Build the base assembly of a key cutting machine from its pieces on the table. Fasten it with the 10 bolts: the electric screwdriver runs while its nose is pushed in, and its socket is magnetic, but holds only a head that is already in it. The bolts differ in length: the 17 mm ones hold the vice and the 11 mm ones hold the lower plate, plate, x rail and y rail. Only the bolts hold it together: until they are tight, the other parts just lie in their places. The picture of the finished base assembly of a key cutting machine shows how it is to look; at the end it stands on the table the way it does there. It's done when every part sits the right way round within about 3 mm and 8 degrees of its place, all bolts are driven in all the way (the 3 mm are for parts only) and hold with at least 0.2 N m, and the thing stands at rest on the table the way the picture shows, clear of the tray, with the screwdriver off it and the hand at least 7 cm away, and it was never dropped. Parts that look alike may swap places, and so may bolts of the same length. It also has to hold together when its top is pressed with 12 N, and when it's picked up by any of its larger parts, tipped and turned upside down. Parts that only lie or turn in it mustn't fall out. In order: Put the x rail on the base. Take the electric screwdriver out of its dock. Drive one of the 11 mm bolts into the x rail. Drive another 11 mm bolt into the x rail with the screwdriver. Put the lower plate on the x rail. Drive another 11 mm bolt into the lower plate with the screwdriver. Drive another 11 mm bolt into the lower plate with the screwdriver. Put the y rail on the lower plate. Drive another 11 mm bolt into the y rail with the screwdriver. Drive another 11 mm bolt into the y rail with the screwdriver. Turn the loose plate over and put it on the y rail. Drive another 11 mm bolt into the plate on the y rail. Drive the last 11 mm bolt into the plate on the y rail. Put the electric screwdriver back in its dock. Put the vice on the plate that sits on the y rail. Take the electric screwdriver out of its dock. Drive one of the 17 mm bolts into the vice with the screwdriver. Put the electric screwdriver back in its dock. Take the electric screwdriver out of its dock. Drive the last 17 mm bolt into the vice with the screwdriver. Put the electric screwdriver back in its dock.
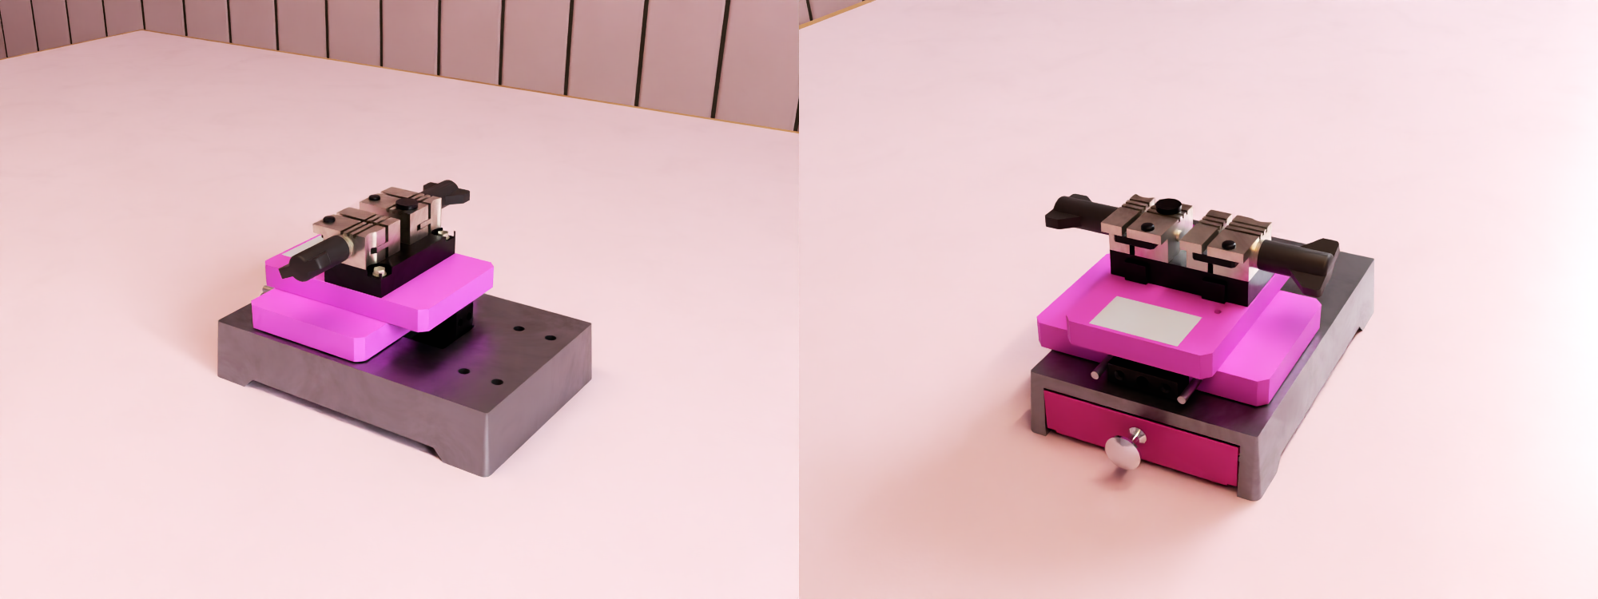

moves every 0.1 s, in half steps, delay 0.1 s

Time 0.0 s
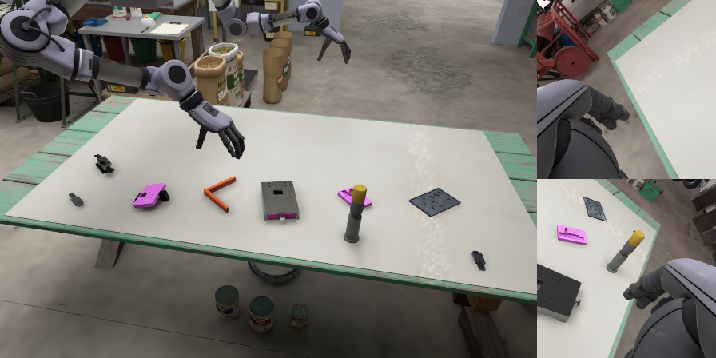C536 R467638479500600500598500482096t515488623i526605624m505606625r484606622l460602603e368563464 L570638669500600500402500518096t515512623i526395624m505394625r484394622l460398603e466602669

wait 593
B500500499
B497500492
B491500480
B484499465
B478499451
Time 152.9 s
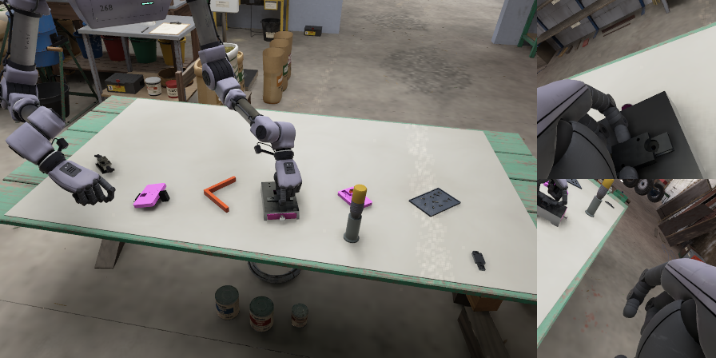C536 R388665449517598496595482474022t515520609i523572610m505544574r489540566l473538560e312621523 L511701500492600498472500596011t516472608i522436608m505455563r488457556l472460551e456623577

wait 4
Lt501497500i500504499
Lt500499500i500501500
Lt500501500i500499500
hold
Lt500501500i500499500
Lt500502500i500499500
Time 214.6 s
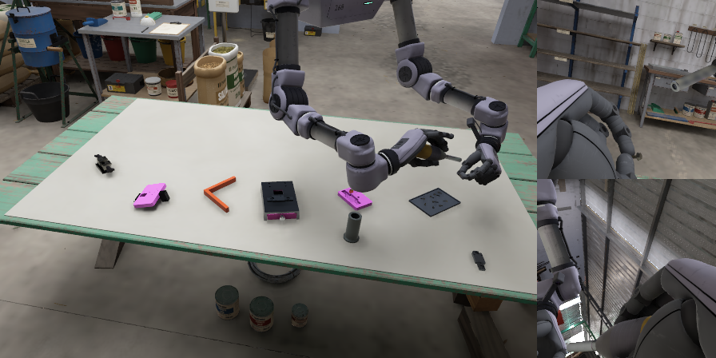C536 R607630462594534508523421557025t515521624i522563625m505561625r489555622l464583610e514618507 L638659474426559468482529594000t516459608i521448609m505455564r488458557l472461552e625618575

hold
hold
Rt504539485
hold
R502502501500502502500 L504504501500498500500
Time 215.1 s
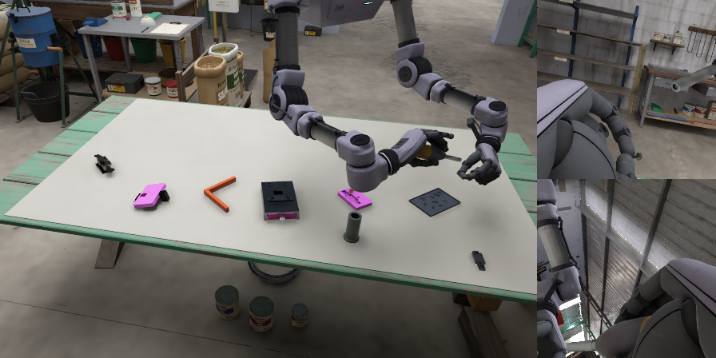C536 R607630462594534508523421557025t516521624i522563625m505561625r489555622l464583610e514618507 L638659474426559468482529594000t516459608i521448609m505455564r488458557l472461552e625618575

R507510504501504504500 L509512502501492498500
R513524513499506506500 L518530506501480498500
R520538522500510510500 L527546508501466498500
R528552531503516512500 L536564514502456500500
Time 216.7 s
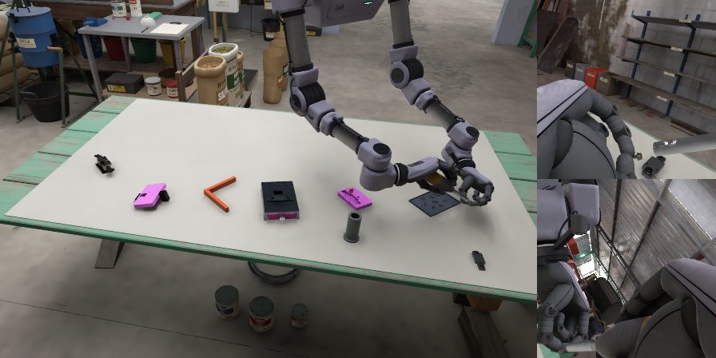C536 R629665476582554478557429541025t515521624i522563625m505560625r489555622l464583610e530625533 L655686477459556428428528563000t516459608i521448609m505455564r488458557l472461552e621622584

hold
R500498500
hold
hold
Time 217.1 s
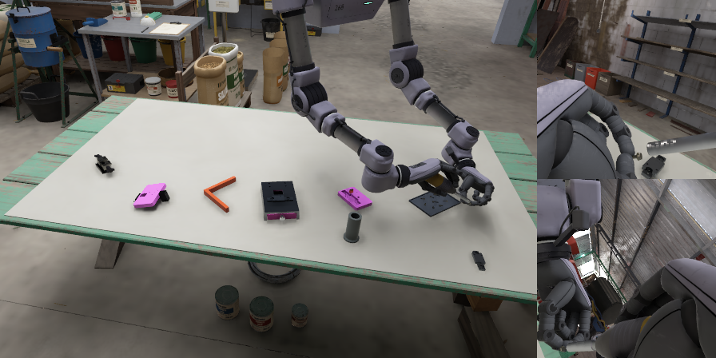C536 R630666476582554478557429541025t515521624i522563625m505560625r489555622l464583610e531625532 L655686477459556428428528563000t516459608i521448609m505455564r488458557l472461552e621622584

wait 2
B499498500
B492491500
B483479500
B474468500
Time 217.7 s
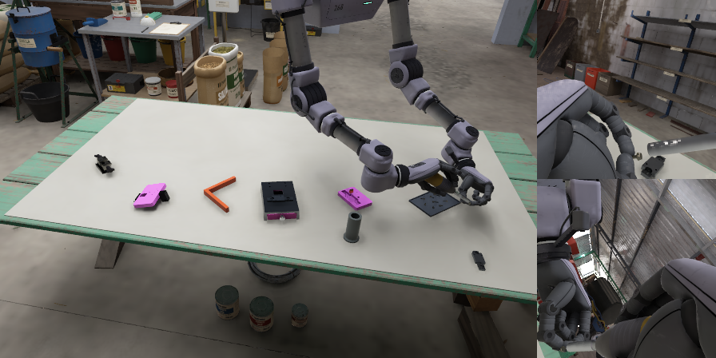C536 R629666476582553478557429541025t515521624i522563625m505560625r489555622l464583610e529625532 L654686477459556428428528563000t516459608i521448609m505455564r488458557l472461552e620622585

B469462500
B469463500
B474469500
B484481500
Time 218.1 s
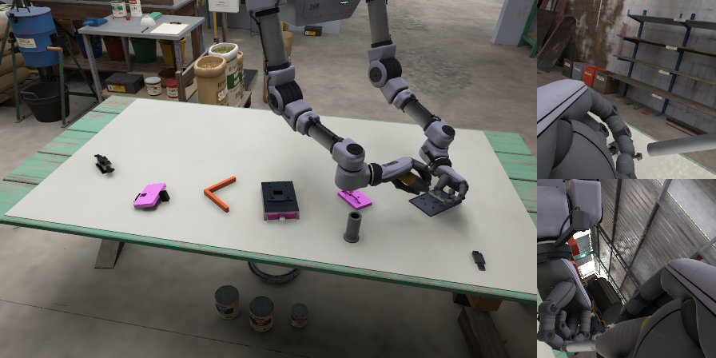C536 R609666478582554478558429541025t515521624i522563625m505560625r489555622l464583610e510625534 L633686479458556428428528563000t516459608i521448609m505455564r488458557l472461552e600622586

hold
hold
hold
hold
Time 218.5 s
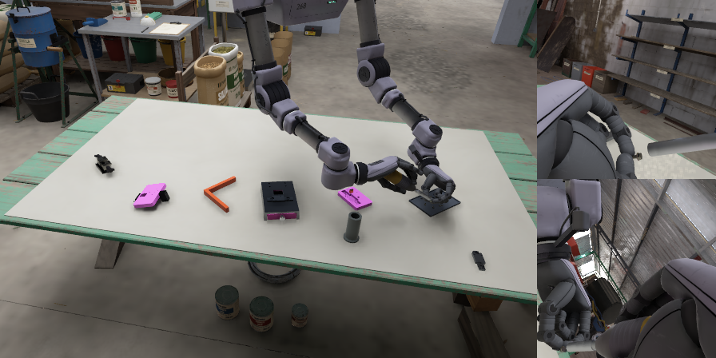C536 R603666479582554478557429541025t515521624i522563625m505560625r489555622l464583610e503625534 L627686480459556428428528563000t516459608i521448609m505455564r488458557l472461552e594623587

hold
hold
hold
hold
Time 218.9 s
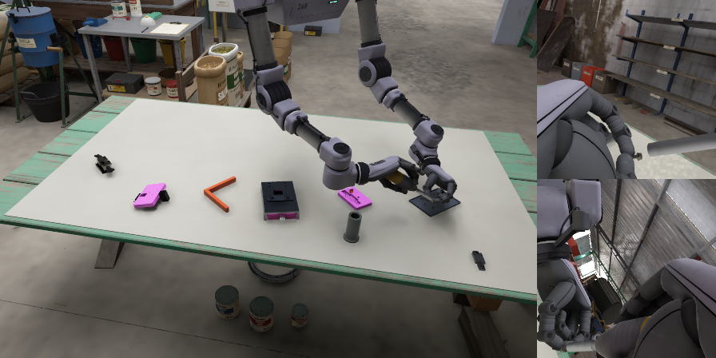C536 R603666479582554478557429541025t515521624i522563625m505560625r489555622l464583610e504625534 L627686480459556428428528563000t516459608i521448609m505455564r488458557l472461552e594622587

hold
Rm500487494
hold
Rt504539486
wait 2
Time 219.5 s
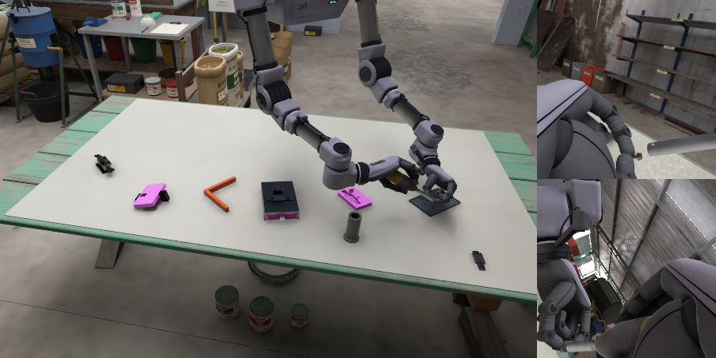C536 R603666479582554478557429541025t515521624i522563625m505560625r489555622l464583610e504625534 L627686480459556428428528563000t516459608i521448609m505455564r488458557l472461552e594622587

Rt504539485
hold
hold
hold
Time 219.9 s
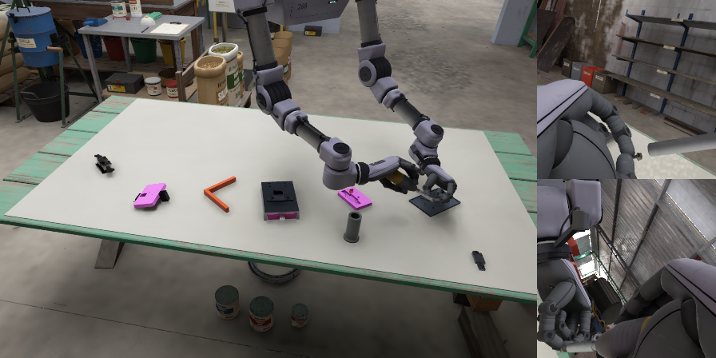C536 R603666479582554478557429541025t514521624i522562625m505560625r489555622l464583610e504625534 L627686480459556428428528563000t516459608i521448609m505455564r488458557l472461552e594622587

hold
hold
hold
hold
Rt505540485
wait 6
Rt506540485
hold
hold
hold
hold
